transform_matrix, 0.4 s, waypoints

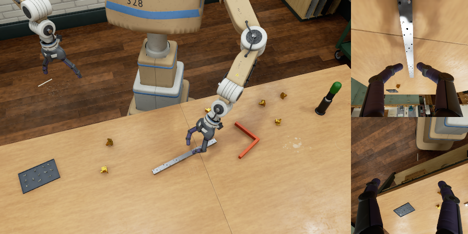R 357 -336 226, 0 0 -100, 0 100 0, 126, tips 0 -74 146, 0 74 147. L 531 238 58, 29 -40 -87, 80 60 0, 30, tips 0 24 145, 0 -22 145. Base. Camera 1161 253 1131, -58 -8 -81, -14 99 1
right matrix: -1.000 0.002 -0.004 0.357 0.002 1.000 0.001 -0.336 0.004 0.001 -1.000 0.226; gripper: 0.126; thumb: 0.000 -0.074 0.146; index: 0.000 0.074 0.147
left matrix: -0.520 0.802 0.294 0.531 0.695 0.597 -0.402 0.238 -0.498 -0.005 -0.867 0.058; gripper: 0.030; thumb: 0.000 0.024 0.145; index: 0.000 -0.022 0.145
base: 0.000 0.000 0.000

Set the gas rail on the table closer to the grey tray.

right matrix: -1.000 0.002 -0.004 0.358 0.002 1.000 0.002 -0.336 0.004 0.002 -1.000 0.226
left matrix: -0.528 0.795 0.299 0.543 0.688 0.607 -0.397 0.225 -0.498 -0.003 -0.867 0.032; gripper: 0.025; thumb: 0.000 0.024 0.146; index: 0.000 -0.023 0.146
